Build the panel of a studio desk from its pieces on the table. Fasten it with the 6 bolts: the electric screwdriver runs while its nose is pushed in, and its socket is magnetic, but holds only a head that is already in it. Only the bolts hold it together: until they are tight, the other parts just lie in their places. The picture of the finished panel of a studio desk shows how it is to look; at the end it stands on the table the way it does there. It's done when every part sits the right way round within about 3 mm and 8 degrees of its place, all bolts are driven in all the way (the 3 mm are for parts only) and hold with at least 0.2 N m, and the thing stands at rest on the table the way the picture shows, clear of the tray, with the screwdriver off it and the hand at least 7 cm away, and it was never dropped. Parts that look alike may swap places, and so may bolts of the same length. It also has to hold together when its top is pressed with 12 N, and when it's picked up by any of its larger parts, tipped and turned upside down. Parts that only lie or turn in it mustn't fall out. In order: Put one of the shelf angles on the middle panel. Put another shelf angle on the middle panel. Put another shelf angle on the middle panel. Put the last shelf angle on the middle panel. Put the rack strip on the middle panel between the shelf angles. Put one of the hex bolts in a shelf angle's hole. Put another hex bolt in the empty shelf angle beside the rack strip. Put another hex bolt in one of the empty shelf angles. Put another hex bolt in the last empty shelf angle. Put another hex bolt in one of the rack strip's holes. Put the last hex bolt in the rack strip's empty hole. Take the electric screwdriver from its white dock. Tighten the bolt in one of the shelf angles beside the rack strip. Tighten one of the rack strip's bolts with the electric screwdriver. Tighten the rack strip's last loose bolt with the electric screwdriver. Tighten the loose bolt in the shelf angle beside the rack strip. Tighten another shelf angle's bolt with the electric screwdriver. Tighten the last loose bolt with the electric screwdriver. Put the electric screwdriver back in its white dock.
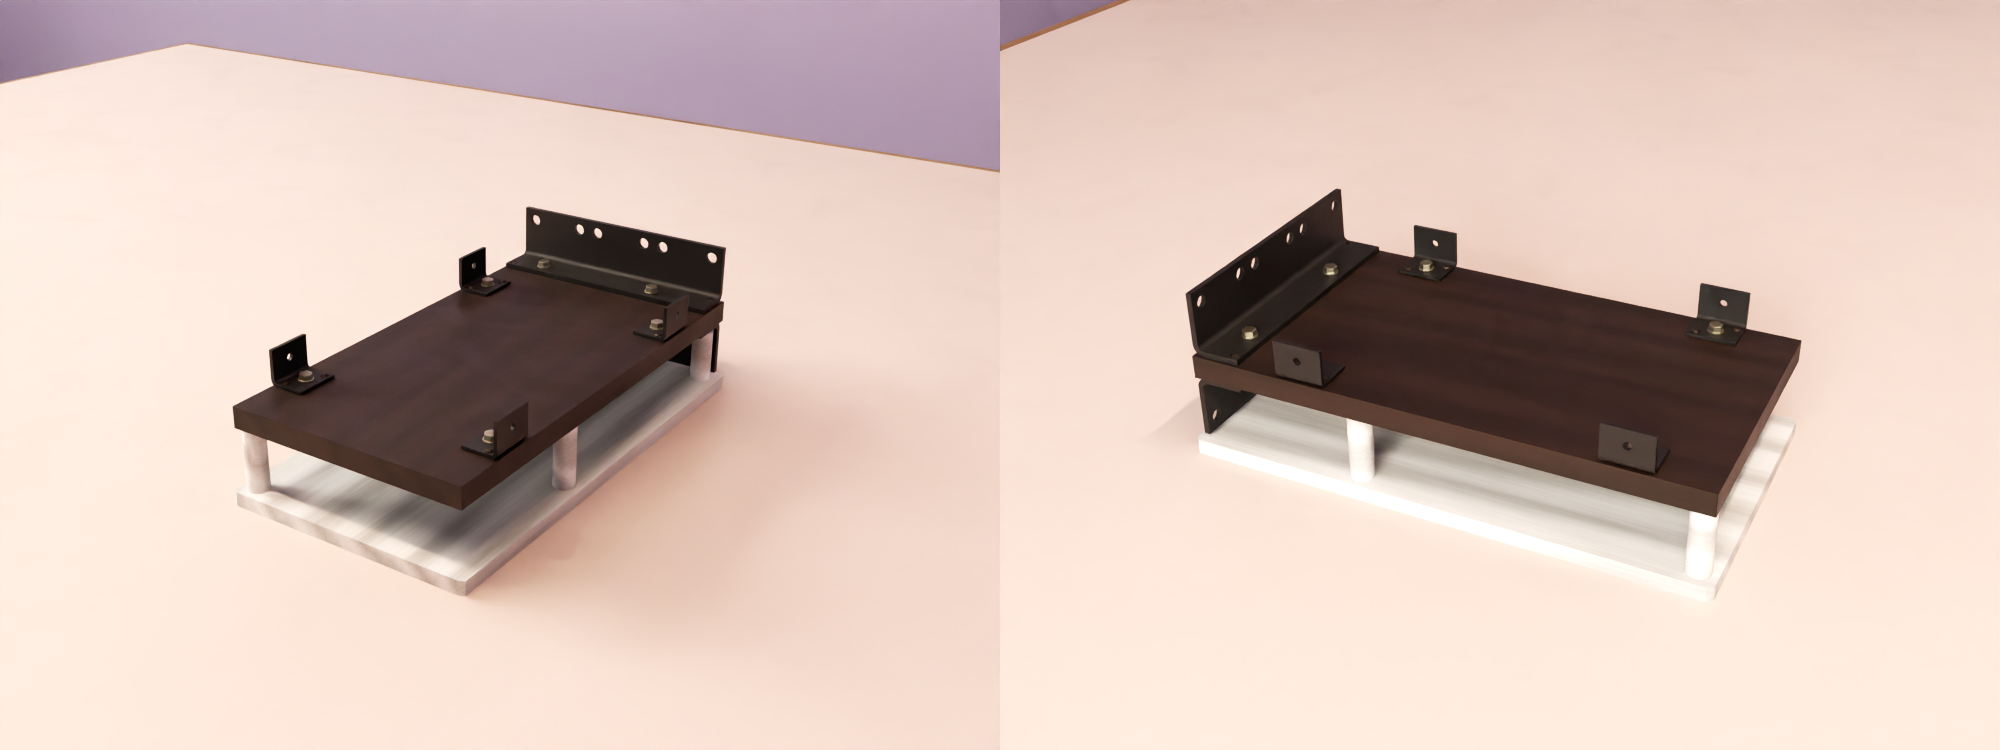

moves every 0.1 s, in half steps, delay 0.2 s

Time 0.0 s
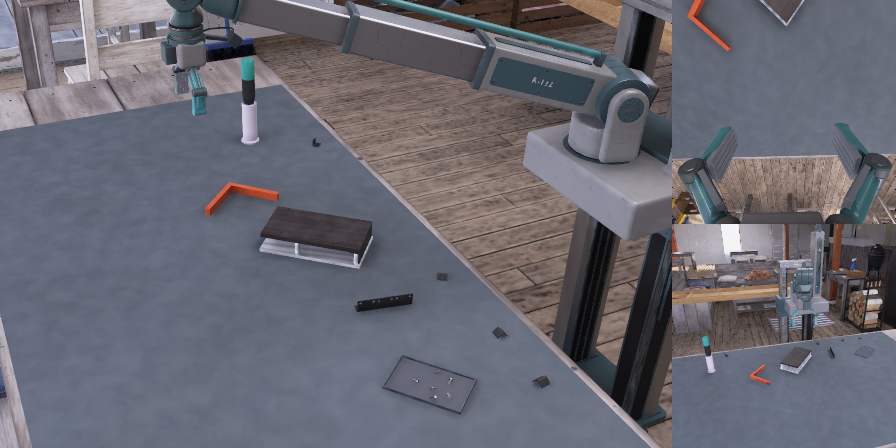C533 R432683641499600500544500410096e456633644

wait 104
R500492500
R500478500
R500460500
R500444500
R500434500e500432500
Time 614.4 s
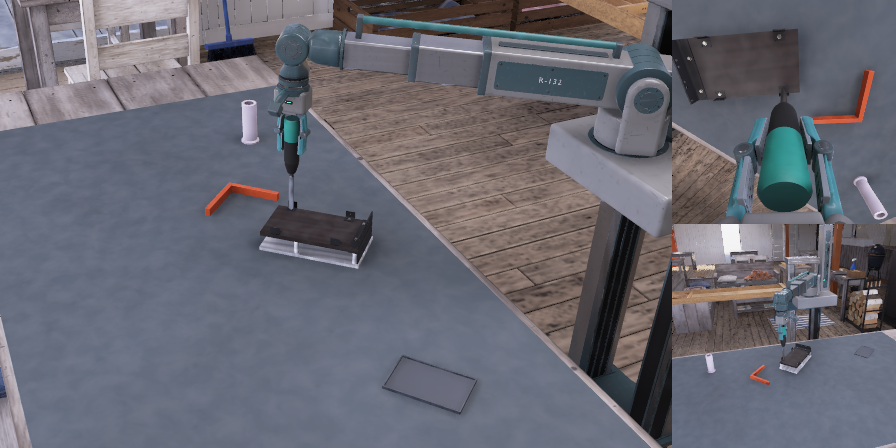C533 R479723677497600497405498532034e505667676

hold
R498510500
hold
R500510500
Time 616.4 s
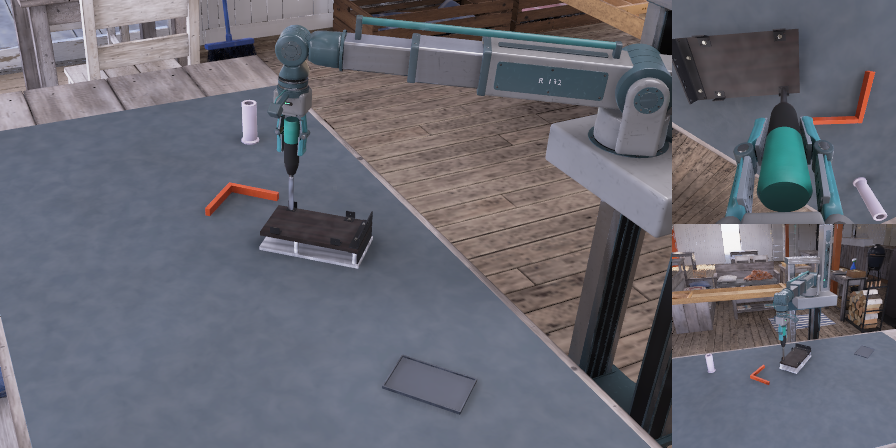C533 R479723677497600497405498531034e505668675

R500512500
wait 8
R500510500500500500500
R506506498502500502500
R512502494506500508500
R522502487510500514500
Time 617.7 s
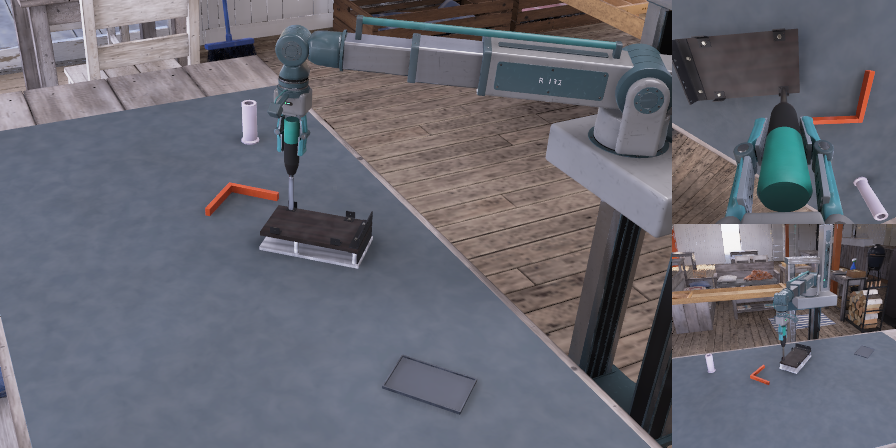C533 R479723677497600497405498532034e505668676

R530504481513502522500
R537508477517502526500
R543512473519500530500
R545516471521500533500
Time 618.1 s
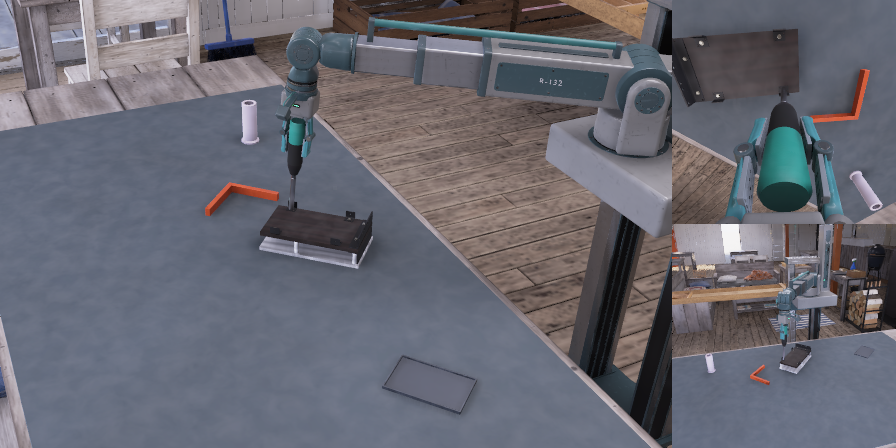C533 R482723675489599502406489532034e513668671

R543518473521500533500
R539520477519500530500
R534520481515498526500
R526518485513498520500
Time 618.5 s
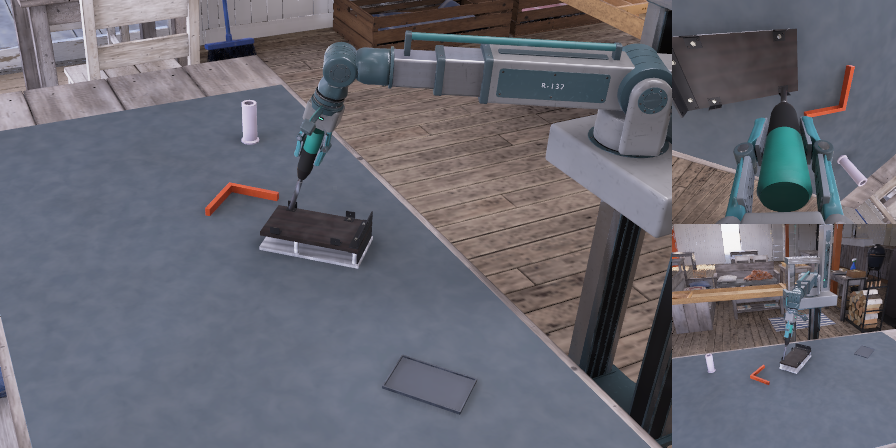C533 R490725670470594514410467530034e531672661

R518512490508500514500
R508502494
R502492500
R498476504500500500500
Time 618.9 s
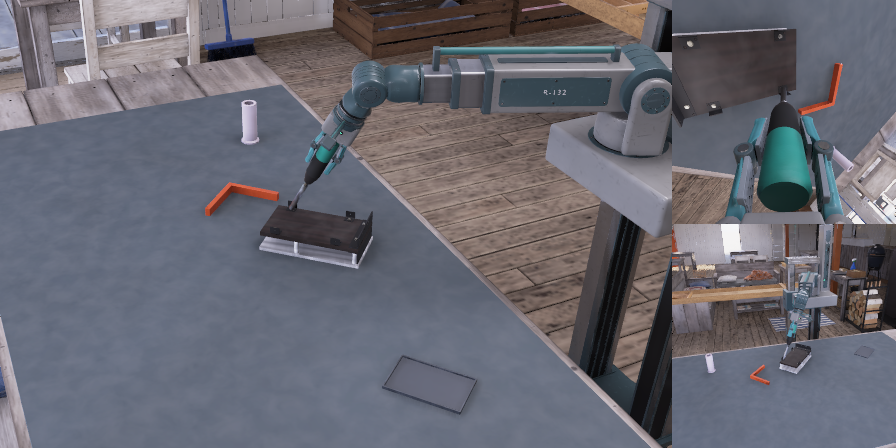C533 R496727667457588521416453526034e544677655

R494462512500500500500
R489454526498502498500
R481456546496502496500
R472464573494504494500
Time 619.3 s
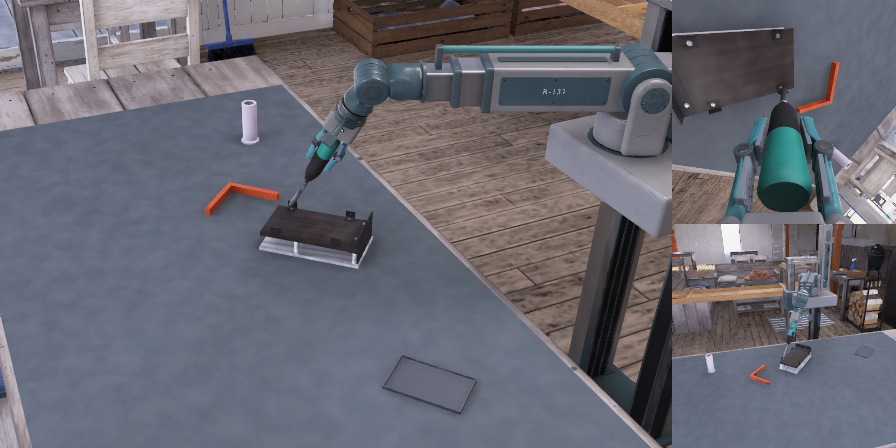C533 R496724667457588522416452526034e545674655

R466470593494504494500
R461474605492506492500
R459476611492506490500
R457476611492508490500
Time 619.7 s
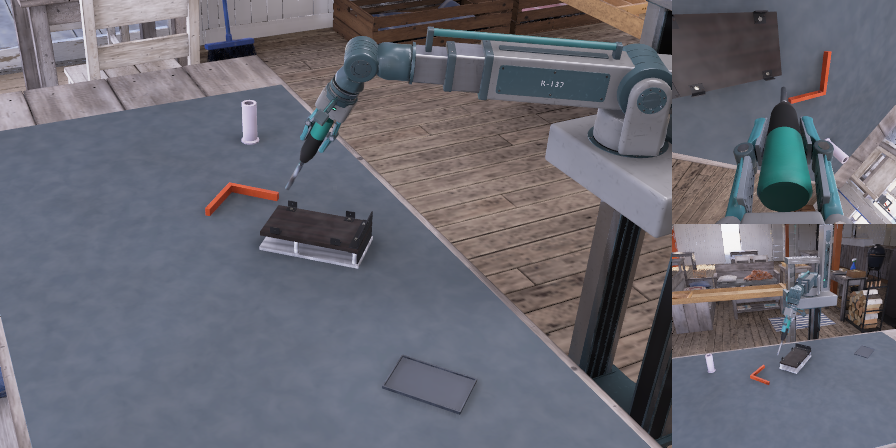C533 R491718678460590520415456530034e538668665

R457478611492508490500
R457478609492508490500
R457478609492506490500
R455480609492506490500
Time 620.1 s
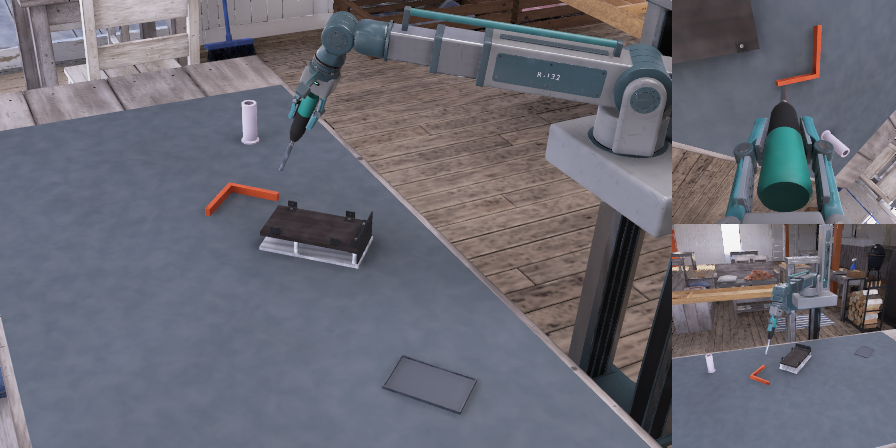C533 R484714697466593516414463535034e527663683

R455480611492506490500
R455480611492508490500
R457480611494506490500
R459478613494506490500
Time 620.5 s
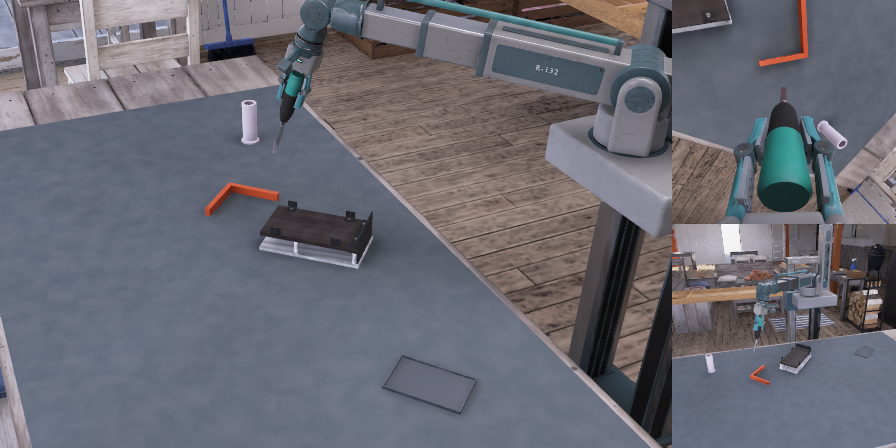C533 R476711716473595512413470540034e515659702

R459478613494506490500
R457476613492508490500
R455476611492508490500
R455478611492508490500
